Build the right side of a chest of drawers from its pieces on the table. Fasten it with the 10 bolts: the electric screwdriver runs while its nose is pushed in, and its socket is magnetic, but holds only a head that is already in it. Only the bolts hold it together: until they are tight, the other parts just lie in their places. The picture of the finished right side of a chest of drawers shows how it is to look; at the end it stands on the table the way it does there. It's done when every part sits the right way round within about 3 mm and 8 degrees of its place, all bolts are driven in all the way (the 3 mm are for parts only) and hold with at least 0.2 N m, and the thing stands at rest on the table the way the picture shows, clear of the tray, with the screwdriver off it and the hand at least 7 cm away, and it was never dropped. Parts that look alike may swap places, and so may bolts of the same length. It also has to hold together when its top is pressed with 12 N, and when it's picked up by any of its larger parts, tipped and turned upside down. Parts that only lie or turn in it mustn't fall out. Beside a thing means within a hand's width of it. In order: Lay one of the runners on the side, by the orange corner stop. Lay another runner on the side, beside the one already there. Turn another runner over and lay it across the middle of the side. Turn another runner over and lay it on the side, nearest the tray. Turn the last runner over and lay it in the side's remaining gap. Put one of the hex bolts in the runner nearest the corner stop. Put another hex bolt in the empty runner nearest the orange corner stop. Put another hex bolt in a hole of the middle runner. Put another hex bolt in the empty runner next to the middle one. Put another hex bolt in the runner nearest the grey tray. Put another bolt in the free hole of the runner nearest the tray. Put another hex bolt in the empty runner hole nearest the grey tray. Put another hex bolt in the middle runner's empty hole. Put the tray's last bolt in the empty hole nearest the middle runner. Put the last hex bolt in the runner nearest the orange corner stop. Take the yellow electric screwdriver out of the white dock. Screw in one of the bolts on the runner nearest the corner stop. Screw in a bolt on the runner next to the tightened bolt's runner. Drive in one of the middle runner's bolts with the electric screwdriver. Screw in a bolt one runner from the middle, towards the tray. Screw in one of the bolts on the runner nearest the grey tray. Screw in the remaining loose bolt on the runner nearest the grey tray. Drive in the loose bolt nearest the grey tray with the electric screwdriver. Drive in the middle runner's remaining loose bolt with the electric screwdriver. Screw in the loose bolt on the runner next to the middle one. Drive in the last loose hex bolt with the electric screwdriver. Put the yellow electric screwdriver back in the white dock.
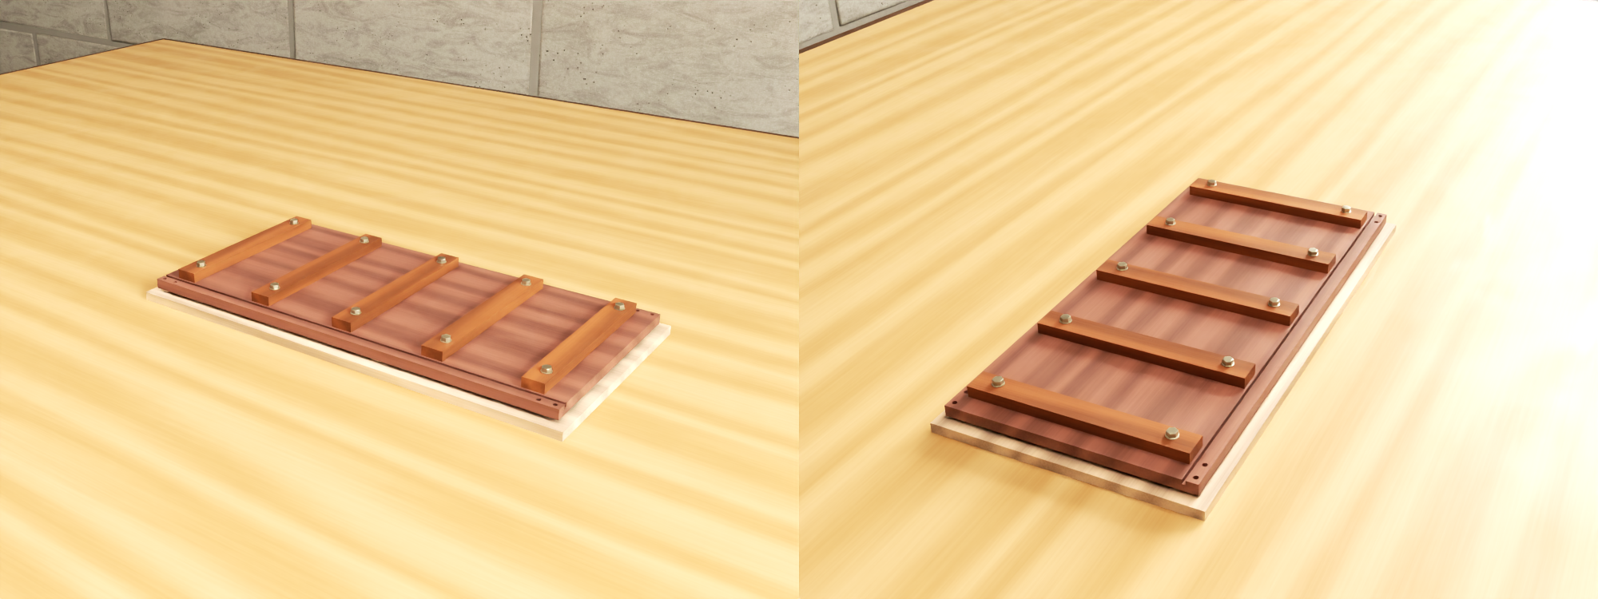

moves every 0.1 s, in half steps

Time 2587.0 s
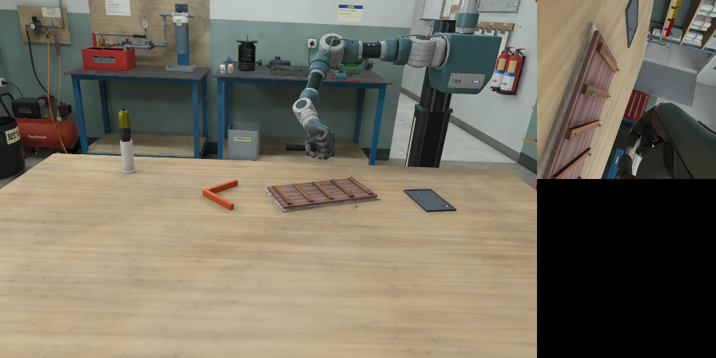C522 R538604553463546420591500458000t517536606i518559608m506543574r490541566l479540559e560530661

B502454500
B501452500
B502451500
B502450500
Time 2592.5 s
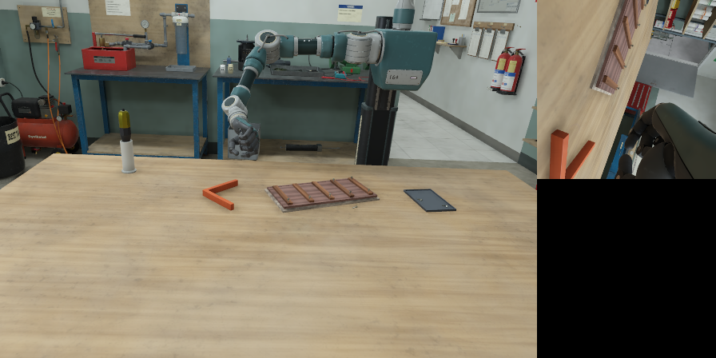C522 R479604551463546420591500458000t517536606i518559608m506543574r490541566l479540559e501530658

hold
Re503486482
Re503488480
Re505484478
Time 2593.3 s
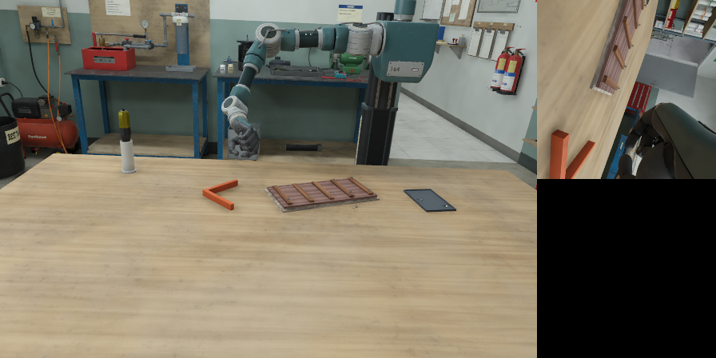C522 R479604551463546420591500458000t517536606i518559608m506543574r490541566l479540559e501524653

Re510482467
Re514482463
Re515482461
Re519478453
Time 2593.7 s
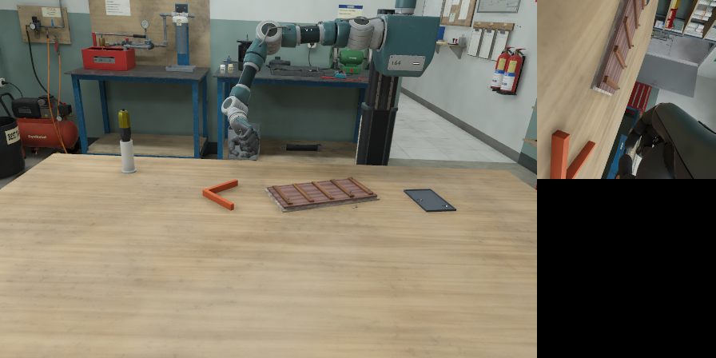C522 R479604551463546420591500458000t517536606i518559608m506543574r490541566l479540559e502521649

Re524466436
R502486502e527454428
R502472502e533442424
R498468500e533444430
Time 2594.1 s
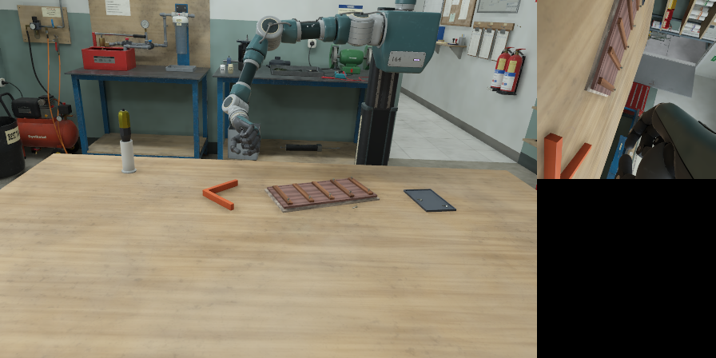C522 R480601551464547419591498458000t517536606i518559608m506543574r490541566l479540559e502517647

Re532468446
R494492504e528494472
Re526512492
Re524510494
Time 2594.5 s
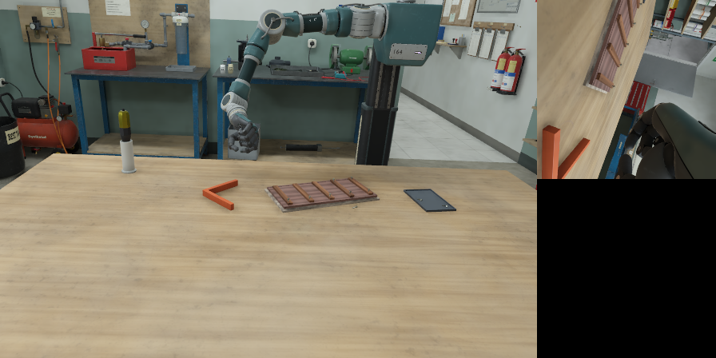C522 R479600551463546419591500458000t517536606i518559608m506543574r490541566l479540559e503511641

Re524512494
hold
R504496502
R506494500498500500500
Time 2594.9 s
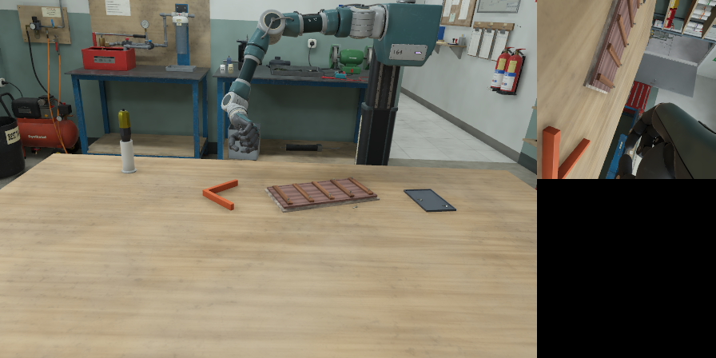C522 R479600551463546420591500458000t517536606i518559608m506543574r490541566l479540559e503511641

R510492493496500498500
R513490489494500496500
R517486483492502495500
R521482479487502493500
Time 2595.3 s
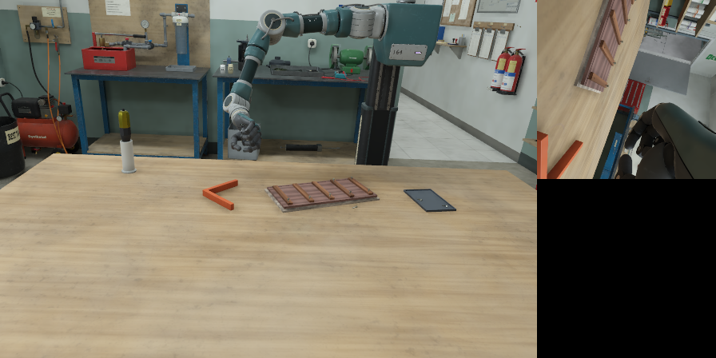C522 R481598548463544418590495457000t517536606i518559608m506543574r490541566l479540559e503512640

R524478472485502491500
R526476470483502489500e506506474
R530472466479504489500
R530466462477506490500
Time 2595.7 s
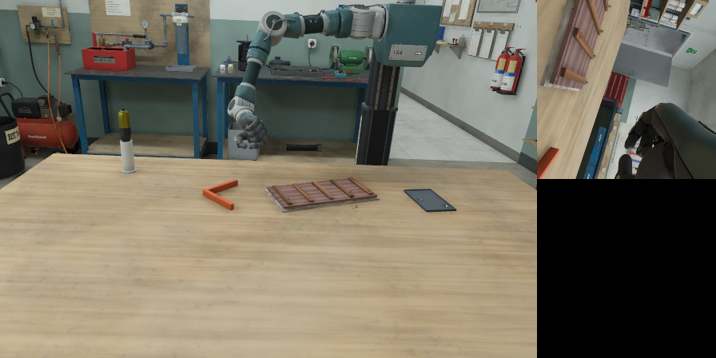C522 R487593541465536413589483457000t517536606i518559608m506543574r490541566l479540559e504512637

R529464460475506488500e510510469
R527462460473508486500
R525460460471512486500e512512463
R524460462471514486500
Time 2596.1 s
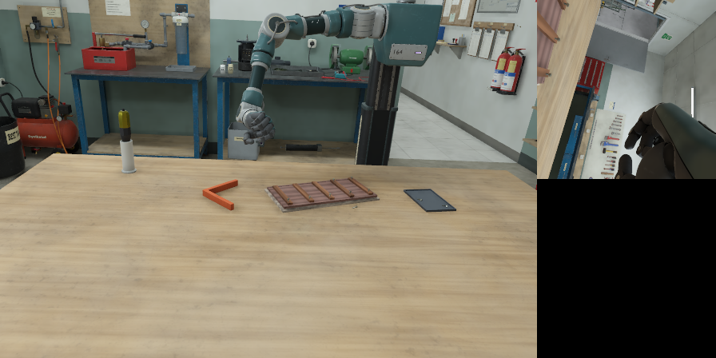C522 R491587534463525411584468456000t517536606i518559608m506543574r490541566l479540559e505514632

R522458462469518486500e514512463
R518460467469522486500
R512462469469526486500e519516459
R506466476469530486500
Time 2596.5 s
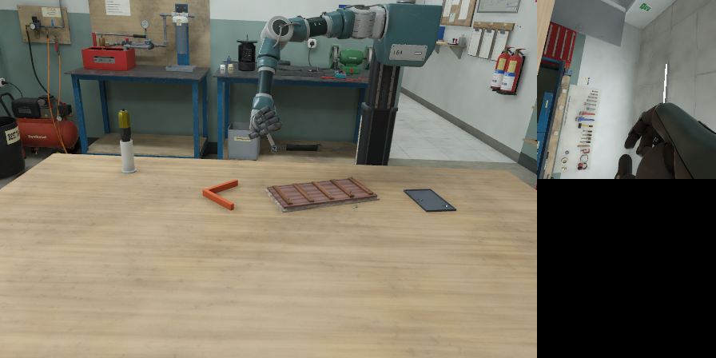C522 R493577526450509414571448453000t517536606i518559608m506543574r490541566l479540559e508516626

R501472480471534488500e523518454
R497480488475540490500e523518456
R493482492478546493500
R488488499482552497500e527520456
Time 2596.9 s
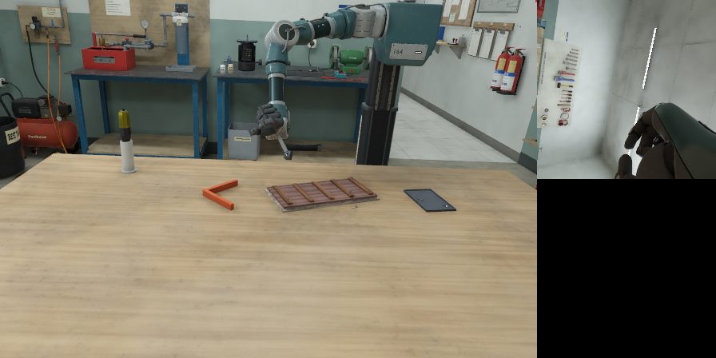C522 R491573523428500431553435445000t517536606i518559608m506543574r490541566l479540559e512519618

R486498505490558501500
R486500507498564504500e535518452
R489506511509570507500
R493510513519576511500e545520447
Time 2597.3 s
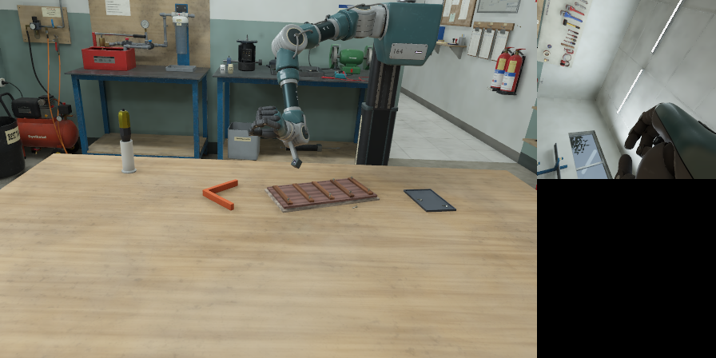C522 R487574526405497469526437426000t517536606i518559608m506543574r490541566l479540559e518522609

R499516514533578510500
R509516511545576507500
R517518511554570500500
R529520510560564494500
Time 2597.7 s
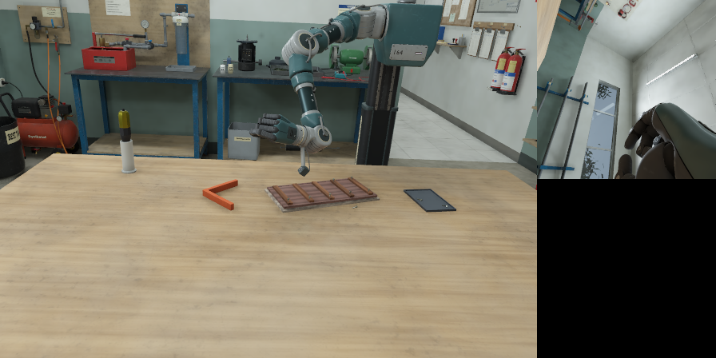C522 R488578530402494518485465407000t517536606i518559608m506543574r490541566l479540559e527526600

R539522509563556488500
R549524509567550481500
R557528508572544475500
R567528506574536467500
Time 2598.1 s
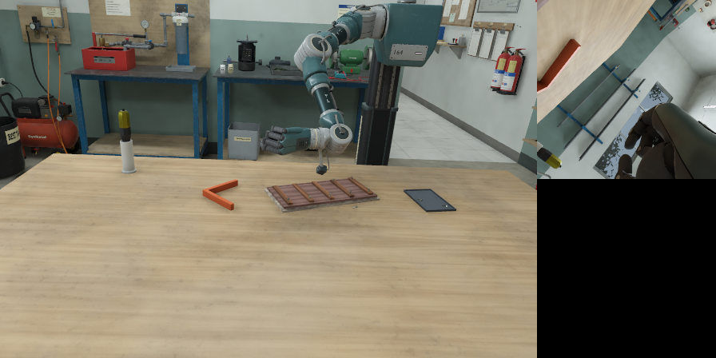C522 R499584533412490547452514413000t517536606i518559608m506543574r490541566l479540559e537528593

R575530505573528459500
R582530504573520453500
R591532506575512449500e554504470
R598532503572506445500
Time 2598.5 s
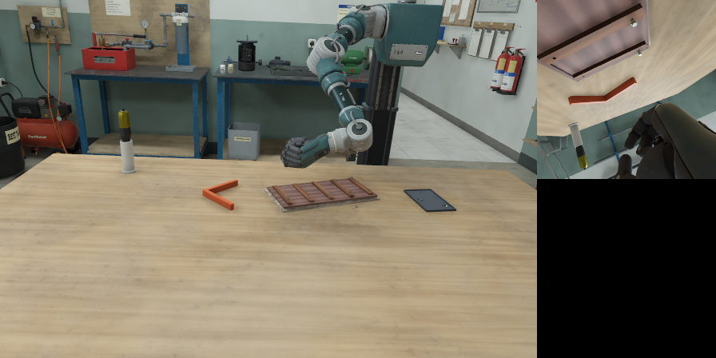C522 R515591534416491553457569442000t517536606i518559608m506543574r490541566l479540559e546530587

R602530501568498441500
R606530503564492436500
R610526503560486434500e551502479
R612526500556482432500
